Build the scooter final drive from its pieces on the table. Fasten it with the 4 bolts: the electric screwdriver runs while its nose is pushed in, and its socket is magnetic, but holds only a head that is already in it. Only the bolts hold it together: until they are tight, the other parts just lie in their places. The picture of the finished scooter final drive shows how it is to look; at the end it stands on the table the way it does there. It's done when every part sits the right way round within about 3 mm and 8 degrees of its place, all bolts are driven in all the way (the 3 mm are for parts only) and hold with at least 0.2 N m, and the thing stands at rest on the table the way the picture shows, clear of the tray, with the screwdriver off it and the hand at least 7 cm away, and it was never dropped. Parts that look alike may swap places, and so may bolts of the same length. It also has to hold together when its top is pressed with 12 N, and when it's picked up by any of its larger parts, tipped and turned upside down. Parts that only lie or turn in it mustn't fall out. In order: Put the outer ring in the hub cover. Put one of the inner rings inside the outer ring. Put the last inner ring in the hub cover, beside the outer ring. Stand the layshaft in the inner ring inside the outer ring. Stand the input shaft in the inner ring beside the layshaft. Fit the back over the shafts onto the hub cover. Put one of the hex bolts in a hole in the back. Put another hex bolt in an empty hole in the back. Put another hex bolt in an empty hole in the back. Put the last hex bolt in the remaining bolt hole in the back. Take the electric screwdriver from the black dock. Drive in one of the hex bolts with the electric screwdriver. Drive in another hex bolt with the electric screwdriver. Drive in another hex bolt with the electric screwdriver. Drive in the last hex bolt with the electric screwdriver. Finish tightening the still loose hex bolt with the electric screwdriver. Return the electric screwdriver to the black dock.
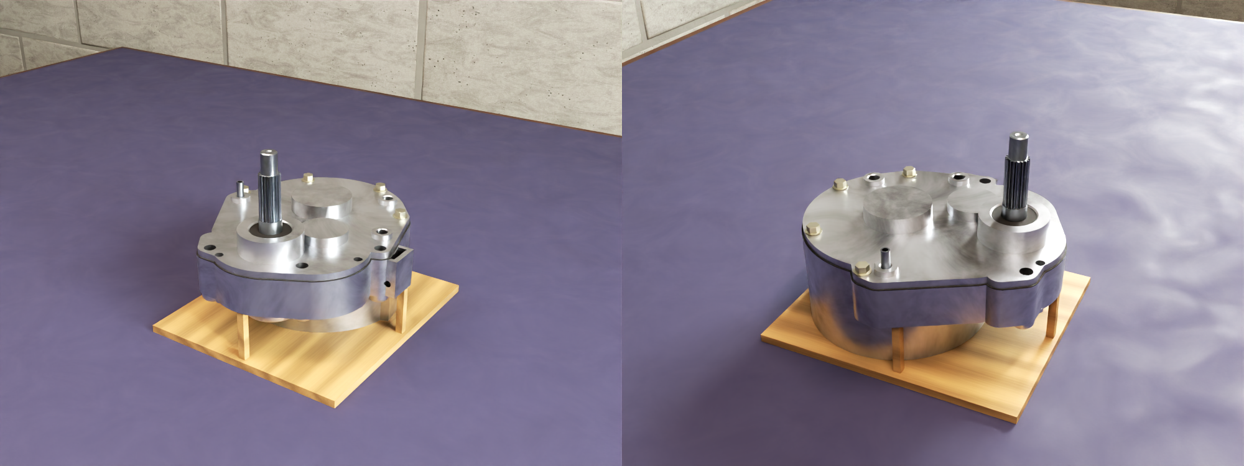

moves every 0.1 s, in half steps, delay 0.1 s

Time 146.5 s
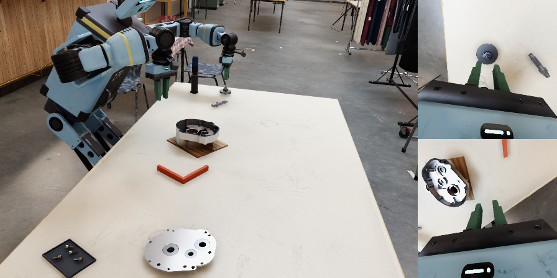C526 R464618565499600500434499425024e396582533 L534653750499600501481500402026e470591793

hold
hold
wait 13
L500506500
L500518500
L500528502498500499500
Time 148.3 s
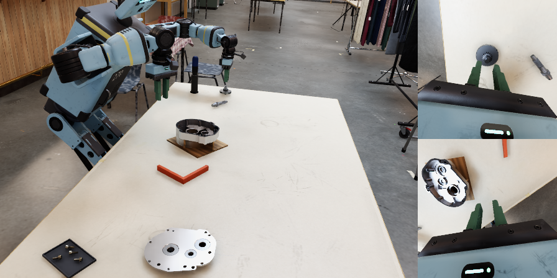C526 R464618565499600500434499425024e396581533 L534655750500600501481501402026e470592793

L500530502e500504502
L498526500
L498518499
L500510500
L500508502
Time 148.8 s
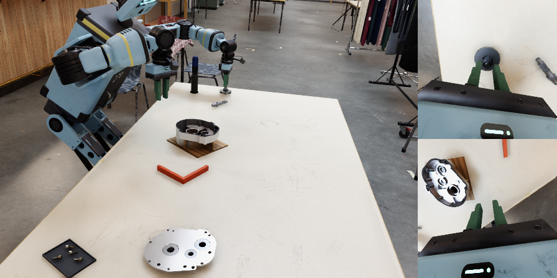C526 R464618565499600500434500425024e397583533 L533662750500600500480500402026e470594793

hold
hold
hold
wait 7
L500500500500500500474
hold
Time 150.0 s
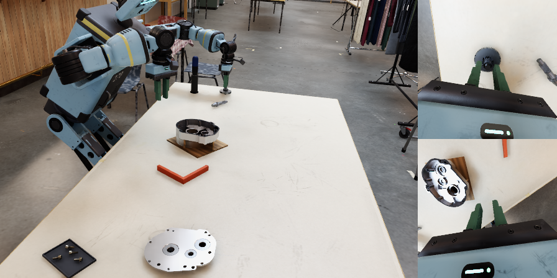C526 R464618565499600500434499425024e397583533 L534662751500600500480500402021e470594793

hold
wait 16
L500494498
L498476499
L497452495496500501500
L489432478488500503500
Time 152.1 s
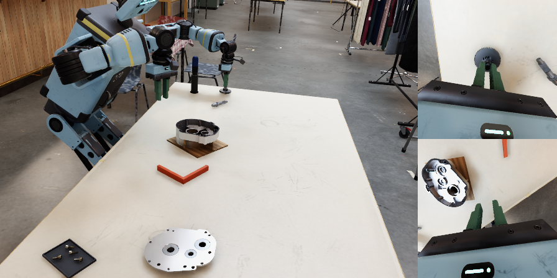C526 R464618565499600500434499425024e397583533 L533657750500600499480499402012e470592794

R499498506504498499500 L476428456479500505500
R500494529516494496500 L462432433466500506500
R500490555529490493500 L450440415457500508500
R500484580544486488500e485504495 L446442408453500511500e483496516
R500476597556482483500 L445440406453500511500
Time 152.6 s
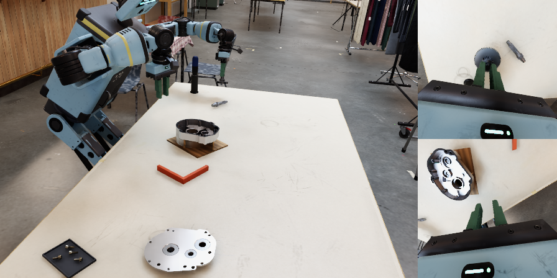C526 R464616574502599515439514422024e395584533 L524642734495596471481471406012e466590798

R501472602559482480500 L445440404453500509500
R501472602559482480500 L443446404453500511500
R503468604561482478500 L447438405453500511500
R501468604560484474500 L448436407453500509500
R499466601559486472500 L446438408453500509500e495508505
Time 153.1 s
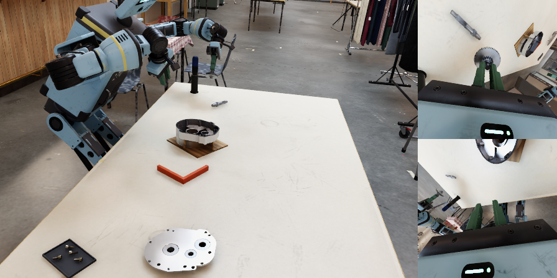C526 R464608605513571569461568438024e391588532 L508624706486571431486430430012e463593800

R499462601561488470500 L446438408451500511500
R501460600561490470500 L448438407451500511500
R502462598559492470500e515514501 L450438409453500509500
R502464596554494469500 L449436411453500509500
R502470590549498472500 L448434416453500509500
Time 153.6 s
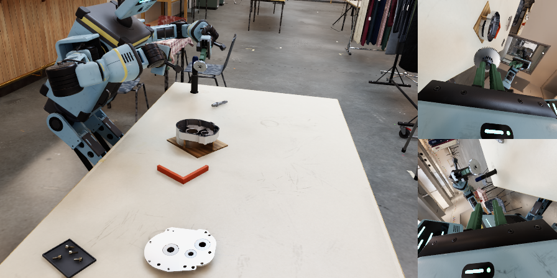C526 R464598629518526595486596476024e394593531 L495609684482538409492408463012e465597798

R506480581536500479500 L451438419453500511500
R509488566522500487500 L460446431459500509500
R506492554 L470460449469500507500
R503496540504500499500e537498510 L478472466479498505500
R501498520 L488486484
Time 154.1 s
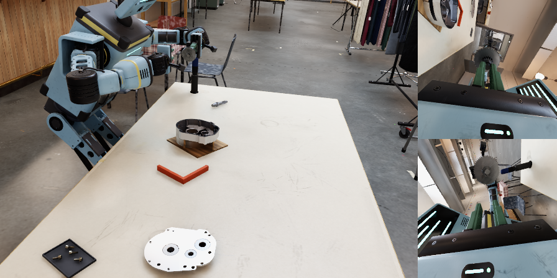C526 R466594648519501598500600499024e407598534 L484595665480502402500400498012e471605792

hold
R500500500 L500498500
hold
L500498500498500499500
hold
hold
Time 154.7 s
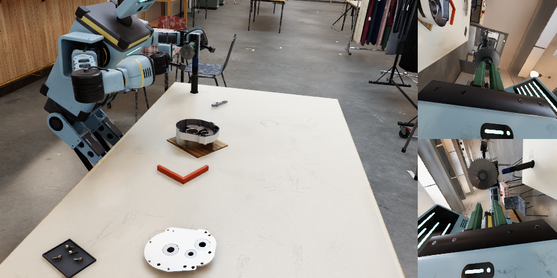C526 R466594649519500598500600500024e408598535 L483594664481501402500400499012e471606791

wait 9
R511500502502500500500
R526502504
R540504505504502499500
R548504505
R548504505504502499500
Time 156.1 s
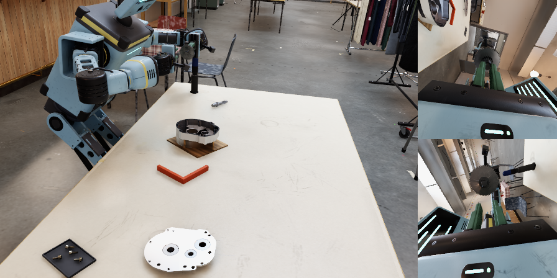C526 R472595650520498598500600502024e414600537 L483594664481501402500400499012e471606791

R543502507
R531502509502502500500
R517500512
R509500514
R504500516
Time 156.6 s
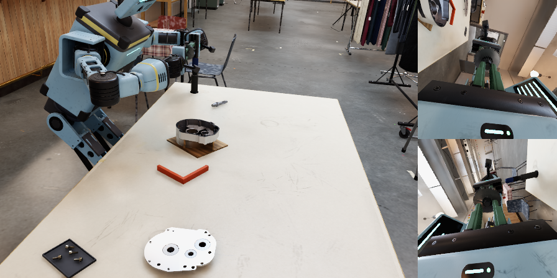C526 R481595653520496598501600504024e421602540 L483594664481501402500400499012e471606791

R503500512
hold
hold
hold
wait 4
R498498500500500500476
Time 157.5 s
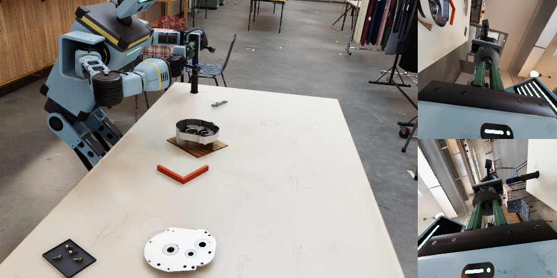C526 R482595654521496598501600503024e422602541 L483594664481501402500400499012e471606791

hold
R500500500
hold
hold
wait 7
L498500500498502500514
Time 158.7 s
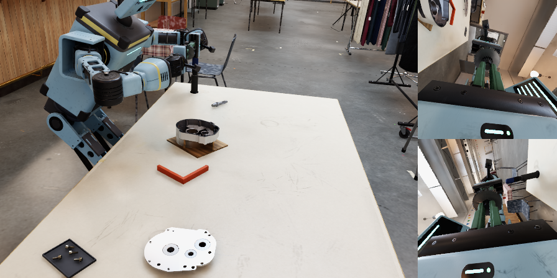C526 R481595655521496598501600504012e422602541 L483594664481501402500400499012e471606791

hold
hold
hold
hold
hold
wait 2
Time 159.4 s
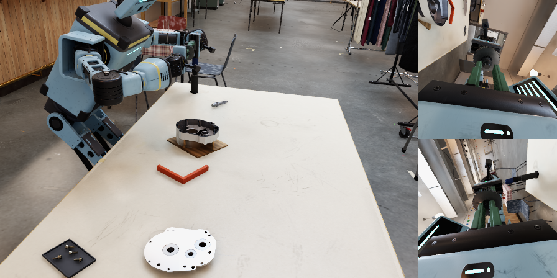C526 R481595654521497598500600503012e422602541 L483594665480500402500400500026e471607791

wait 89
R500498498
R496500482500500500500 L503500514
R491502463496500501500 L507498531502500500500
R492512448478498503500 L514502550508500500500
R497522443457498508500e466428485 L518508561518500500500
R505528452443500513500e483424496 L525518564533500499500
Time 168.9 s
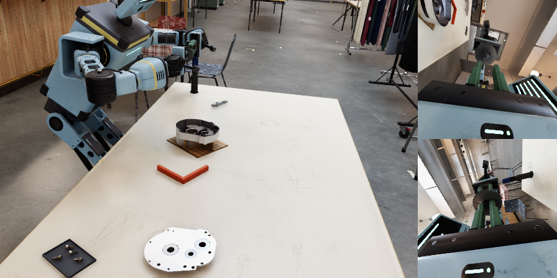C526 R480597646520509598499600491012e414593537 L485595672480504402500400495026e466604798

R512530464438502514500 L530528561549498499500
R516530470435502513500 L537534553557498499500
R513532468433500513500 L538538549561496498500
R513528466433500513500 L535534545563496496500
R512524464433502513500 L536534547563494496500
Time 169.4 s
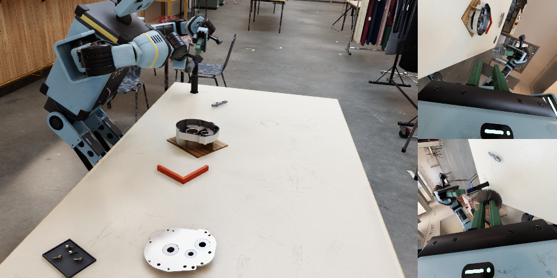C526 R483607635514569571486572432012e419572543 L495604689483555418499417445026e465589799

R512522462435502513500e544452549 L536534549560492494500
R512522462435500513500e553470551 L536534551560492494500e521460468
R512522462435496513500e560480554 L536530551562492494500
R514516462437492510500 L538524549562494492500
R513522460446476508500 L536530549560492492500
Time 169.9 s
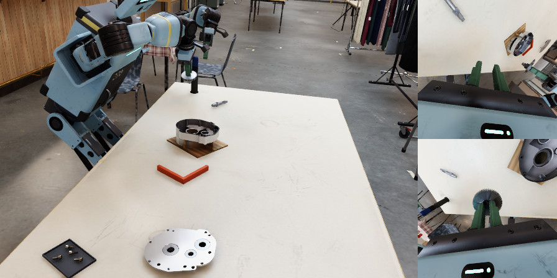C526 R486612625505597524482524405012e433562557 L504612702491589455502455411026e470578790

R514518462462456503500 L536528551559492490500
R513518468480442501500 L531522544552492492500
R514514472492436500500 L524516533541494493500
R513512476498434500500 L513510520525498494500
R513510478500434500500 L504504507
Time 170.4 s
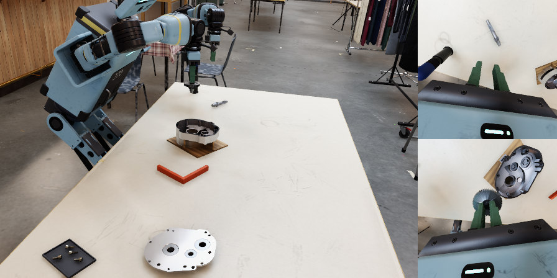C526 R490618615500600500534500406012e437564560 L513617714500600500507500400026e475571781

R513510478500434500500
R511512477500432500500
R513512476500434500500e500516492
R513512476500434500500
R513514478500434500500
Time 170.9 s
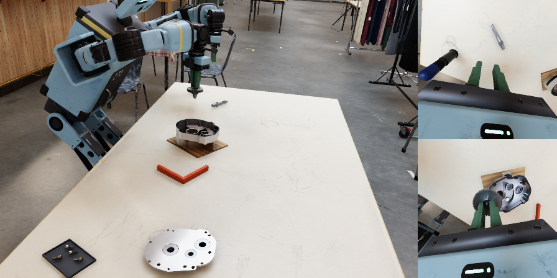C526 R494621610500600500579500439012e438570557 L513617714500600500507500400026e475571780

R513516476500432500500
R513514476500432500500e498514492
R513514476500434500500
R513514478500434500500
R513514478500434500500
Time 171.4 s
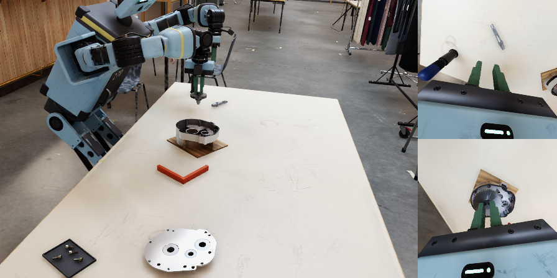C526 R498626603500600500600500504012e438575555 L513618714500600500507500400026e475571780

R513512478500432500500
R512512479500432500500e499508496
R511512477500434500500
R513512476500434500500
R513516476500434500500
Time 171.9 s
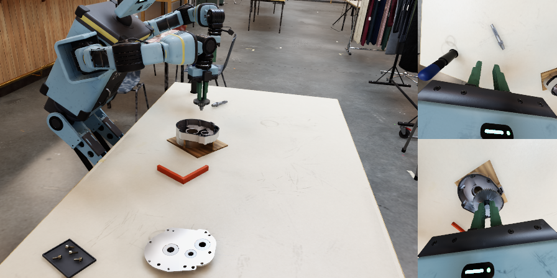C526 R501630597500600500578500562012e438579553 L513618714500600500507500400026e475571781

R512514479500434500500
R512522479500434500500
R512534479500436500500
R509550484500452500500
R508560490500474500500e502522500
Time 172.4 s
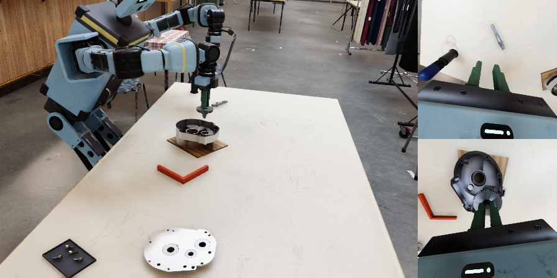C526 R504637591500600500535500594012e438585552 L513618714500600500507500400026e475571781

R505558495500488500500 Le498498499
R502544500e502514500
R496530501
hold
hold
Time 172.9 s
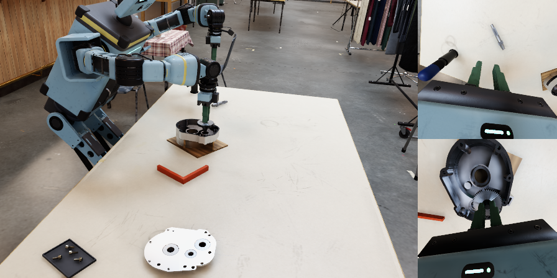C526 R505649590500600500527500596012e438589552 L513617714500600500507500400026e475570781

R500498500
hold
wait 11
R500500500498500500500
R500504498
R500508498498500500500
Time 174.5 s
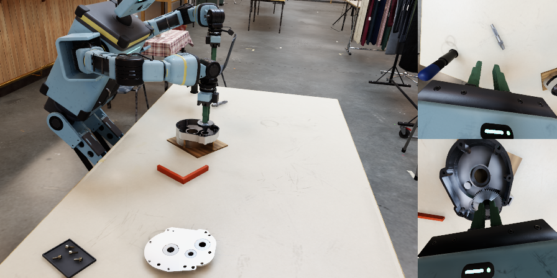C526 R505649590499600499527501596012e438589552 L513618714500600500507500400026e475570781

R500510498
R500508500498500499500
R500508500
R500508500
R500508500
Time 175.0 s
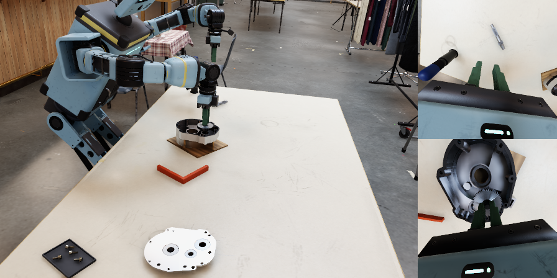C526 R505652590500600498527502596012e439590552 L513618714500600500507500400026e475570781

R500508500
R500508500
R500506498
hold
hold
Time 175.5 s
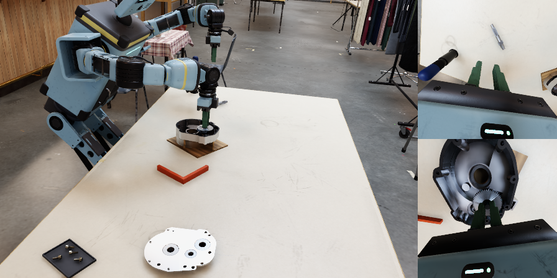C526 R505655590500600498527502596012e439591552 L513618714500600500507500400026e475570781

hold
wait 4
R498500500500500500514
hold
hold
R500500500
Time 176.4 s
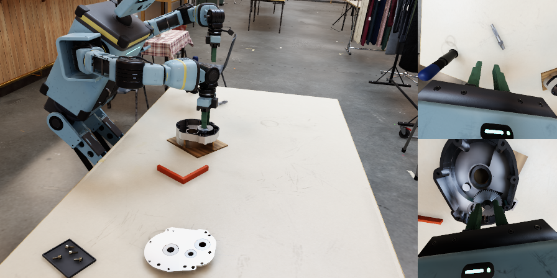C526 R505654590500600498527502596026e438591552 L513618714500600500507500400026e475570781

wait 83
R500492500
R500472502
R496452499500502500500
R484440491500504500500
R464434479500506500500
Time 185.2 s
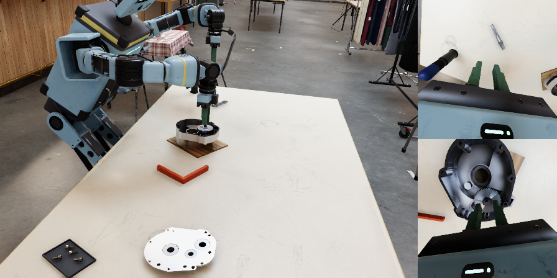C526 R504647590500600498528502596026e437588551 L513618714500600500507500400026e475570781

R440438464502510500500
R424446454502514501500
R419448453500514502500
R417448453500514502500e419484459
R417450453500516500500
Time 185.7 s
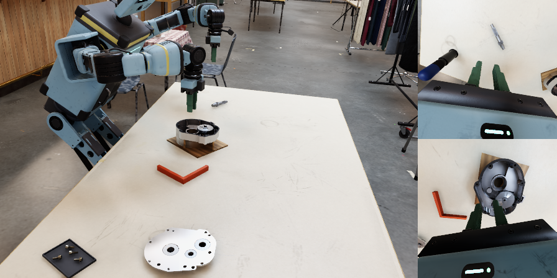C526 R486631579500600499538501592026e418583539 L513617714500600500507500400026e475570781

R419452453502516500500
R422454454502514501500
R429456459500512502500
R448468471500508502500
R469482481500506502500
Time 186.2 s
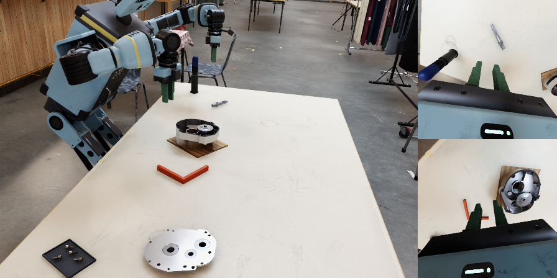C526 R466619567501600500550500587026e398583533 L513618714500600500507500400026e475570781

R488494491
hold
hold
R500500500
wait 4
B501498500
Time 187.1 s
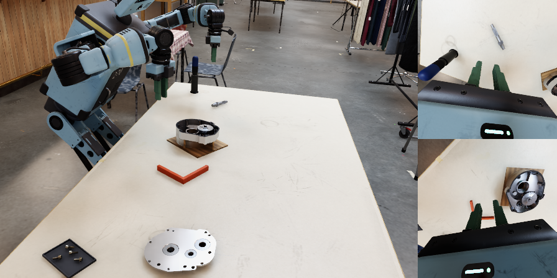C526 R463617566500600500552500586026e397584533 L513617714500600500507500400026e475570781

B501494500
B502488500
B504483500
B505479500
B506475500
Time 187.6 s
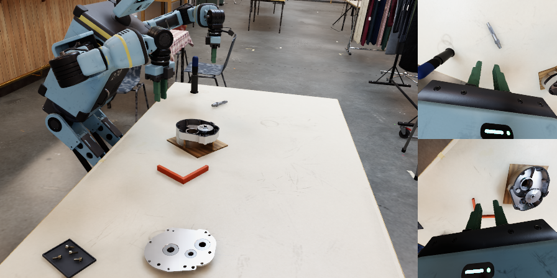C526 R463617558500600500552500586026e397584526 L513617707500600500507500400026e475570773

B507471501
B507469501
B508466500
L500500500 B508465500
B508464501
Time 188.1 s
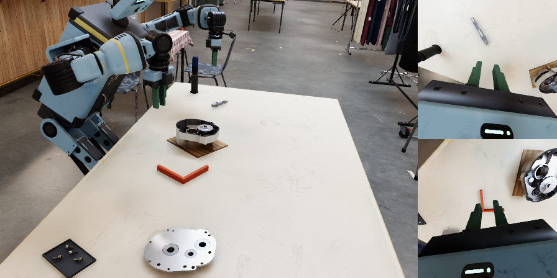C526 R464617539500600500551500586026e398584508 L514618687500600500507500400026e476570756

B508463501
B509463500
B509464500
B508466500
B507469501
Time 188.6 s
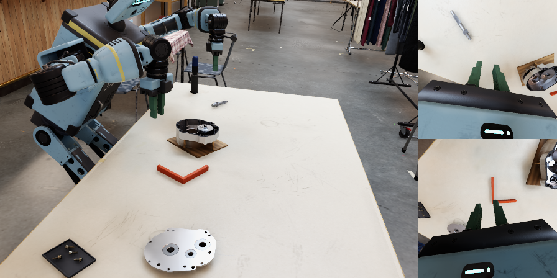C526 R465618520500600500551500586026e398584487 L514618669500600500507500400026e476570736

B506472501
B506475500
B505479500
B504483500
B502488500
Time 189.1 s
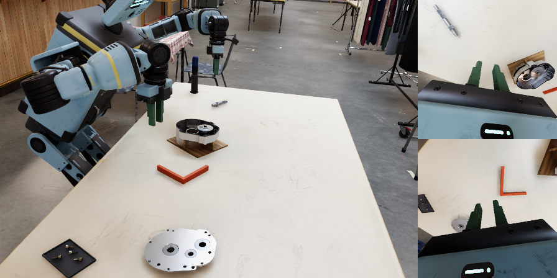C526 R465618507500600500551500586026e399584474 L515618656500600500507500400026e476570723

B501493500
hold
hold
hold
hold
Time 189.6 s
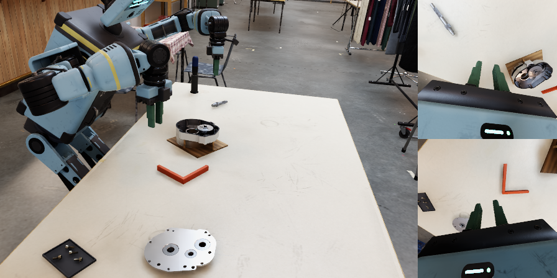C526 R465617506500600500551500586026e399584473 L515618654500600500507500400026e476570721

hold
hold
hold
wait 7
L500502502500500500506
L503508514499494502500
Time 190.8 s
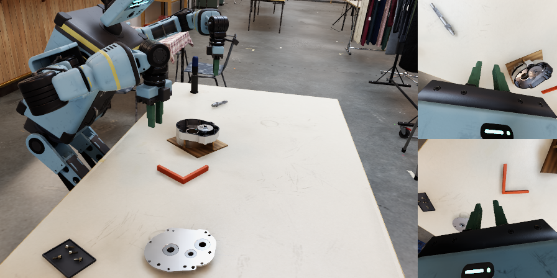C526 R465617506500600500551500586026e399584473 L514618654500600500507500400029e476570721

L509518531495488505500
L518532551490482509500
L524544568489476513500
L526550578487472515500
L527554580487470515500
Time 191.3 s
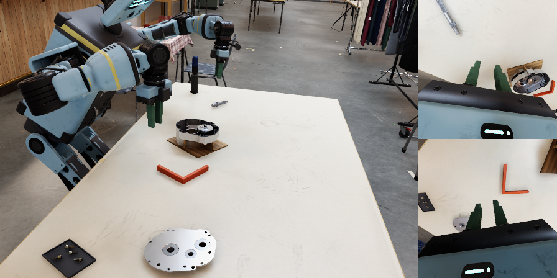C526 R465617506500600500551500586026e399584473 L519627669491599491526493404032e472578730

L527556582490470517500
L527556582490470517500e483528524
L529552582490470519500
L530550584490470519500
L527552582492472520500
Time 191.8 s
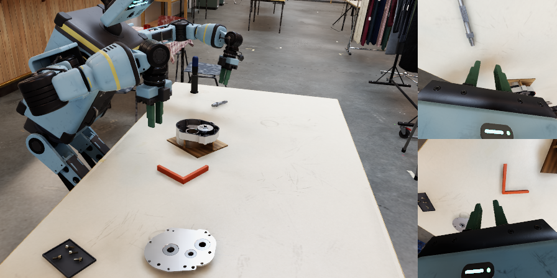C526 R465617506500600500551500586026e399584473 L527642692479595476554491416032e468587736

L525554582492472520500
L524552579494474520500
L523550575494474520500
L514552552496480517500
L502558528497486513500
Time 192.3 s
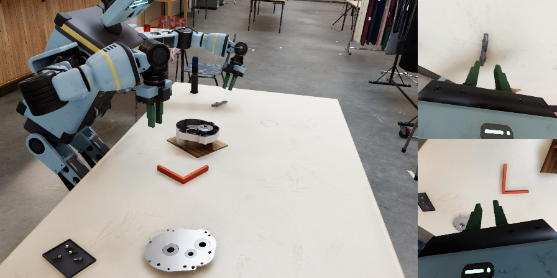C526 R465617506500600500551500586026e399584473 L533658712468587463574499433032e474596731

L494552508500492508500
L489538496
L492522494500498500500
hold
hold
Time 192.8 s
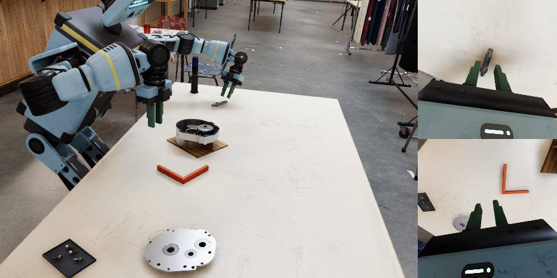C526 R465617506500600500551500586026e399584473 L531665712467586462576500435032e474600730

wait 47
L498502500
L495514495502502500500
L490524490
L487528489500502500500
L490526490e497502503
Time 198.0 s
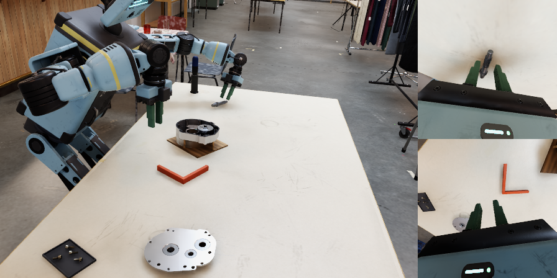C526 R465617506500600500551500586026e399584473 L530668710467587463575501434032e473601731

L493520489
L496514491
hold
hold
hold
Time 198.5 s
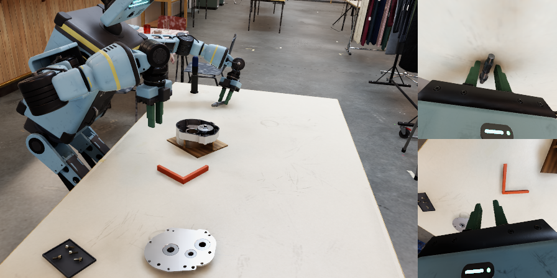C526 R465617506500600500551500586026e399584473 L528672709467587463575501434032e473601731

hold
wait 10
L500500500500500500468
hold
hold
hold
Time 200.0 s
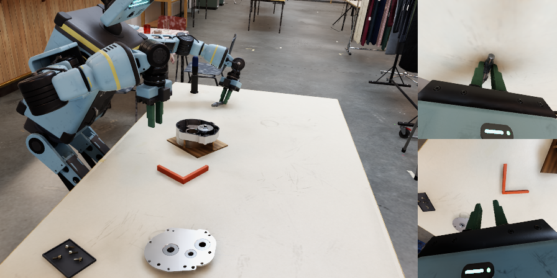C526 R465617506500600500551500586026e399584473 L528672709467587463575500434016e473601731

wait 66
L500496500
L500476498
L498454492498504499500
L496440472488514494500
L492438448481526488500
